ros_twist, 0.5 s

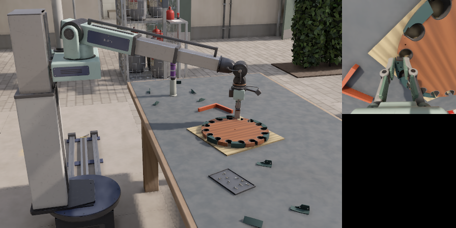R 790 -349 45, -1 -1 -100, -36 -93 2, 20. Base. Camera 107 -1971 728, 20 91 -37, 98 -21 -1

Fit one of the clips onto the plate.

twist: {linear: {x: -0.001, y: -0.001, z: -0.007}, angular: {x: 0.00, y: 0.00, z: 0.00}}
gripper: {position: 0.025}
cmd_vel: {linear: {x: 0.000, y: 0.000}, angular: {z: 0.000}}
